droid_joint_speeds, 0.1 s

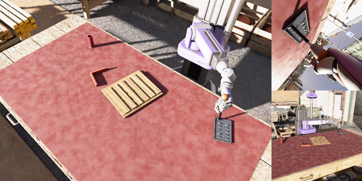R joints -46 97 39 -54 -32 -33, 628 415 146, 94 -31 -17, 29 95 -10, 0, tips 37 65 102, 19 31 73, 5 29 74, -8 26 70, -20 27 70. Torso joints 400. Base. Camera 1391 502 1092, -48 -41 -77, -64 77 0

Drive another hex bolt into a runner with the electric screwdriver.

[-0.06, 0.02, -0.002, -0.15, -0.23, 0.24, 1.00, 0.000, 0.000, 0.000, 0.000, 0.000, 0.000, 0.000, 0.000, 0.000, 0.000, 0.000, 0.000, 0.000, 0.000, 0.000, 0.000, 0.000, 0.000, 0.00]
